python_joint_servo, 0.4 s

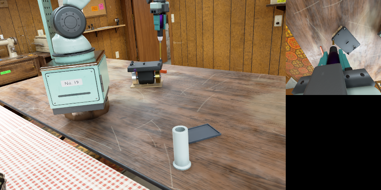R joints -24 34 25 93 -12 57 98, 376 312 293, -5 3 -100, -73 -68 2, 35. Camera 243 -975 408, 0 94 -35, 99 -4 -10
arm.servo_j([-0.413, 0.595, 0.428, 1.620, -0.206, 0.997, 1.710])
arm.gripper.move(0.035)

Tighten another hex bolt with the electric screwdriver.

arm.servo_j([-0.414, 0.596, 0.426, 1.622, -0.208, 0.992, 1.711])
arm.gripper.move(0.000)
